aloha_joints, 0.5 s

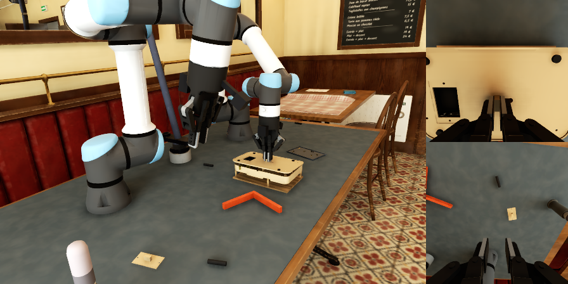R joints -18 2 89 79 95 -22, 524 -449 1083, -25 -2 -97, 9 -100 0, 24. L joints 30 15 113 130 86 120, 439 26 857, 0 -8 -100, 100 -1 0, 7. Camera 913 -887 1257, -59 74 -32, 79 61 -6
[0.526, 0.256, 1.977, 2.270, 1.502, 2.093, 0.08, -0.308, 0.040, 1.557, 1.373, 1.663, -0.387, 0.28]

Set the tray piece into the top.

[0.522, 0.260, 1.986, 2.284, 1.503, 2.088, 0.00, -0.308, 0.040, 1.557, 1.373, 1.663, -0.386, 0.28]
